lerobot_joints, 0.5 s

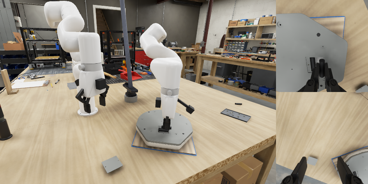R joints 19 -26 -18 147 -9 58 158, 391 -330 191, 0 0 -100, -50 87 0, 72. L joints 88 51 -64 96 50 66 62, 509 -40 93, 0 0 -100, 78 -62 0, 12. Camera 978 -419 456, -84 41 -34, 43 90 2
{"right_j1.pos": 19.4, "right_j2.pos": -26.0, "right_j3.pos": -18.3, "right_j4.pos": 147.0, "right_j5.pos": -9.3, "right_j6.pos": 58.4, "right_j7.pos": 157.9, "right_grip.pos": 81, "left_j1.pos": 87.8, "left_j2.pos": 51.0, "left_j3.pos": -63.7, "left_j4.pos": 96.2, "left_j5.pos": 49.8, "left_j6.pos": 65.6, "left_j7.pos": 61.8, "left_grip.pos": 13}

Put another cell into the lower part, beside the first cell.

{"right_j1.pos": 19.4, "right_j2.pos": -26.1, "right_j3.pos": -18.3, "right_j4.pos": 147.0, "right_j5.pos": -9.3, "right_j6.pos": 58.4, "right_j7.pos": 157.9, "right_grip.pos": 81, "left_j1.pos": 89.0, "left_j2.pos": 51.5, "left_j3.pos": -63.1, "left_j4.pos": 96.8, "left_j5.pos": 50.6, "left_j6.pos": 64.6, "left_j7.pos": 64.3, "left_grip.pos": 0}
